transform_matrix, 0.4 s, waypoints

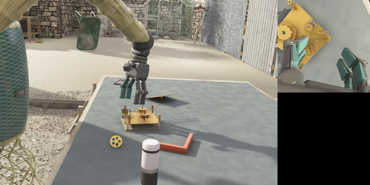R 605 153 86, -11 -14 -98, -80 60 0, 80. Camera 924 -986 428, -24 94 -26, 96 26 5
matrix: -0.594 -0.798 -0.107 0.605 -0.786 0.603 -0.136 0.153 0.173 0.003 -0.985 0.086; gripper: 0.080

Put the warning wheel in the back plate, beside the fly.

matrix: -0.615 -0.782 -0.102 0.605 -0.770 0.624 -0.134 0.150 0.169 -0.004 -0.986 0.095
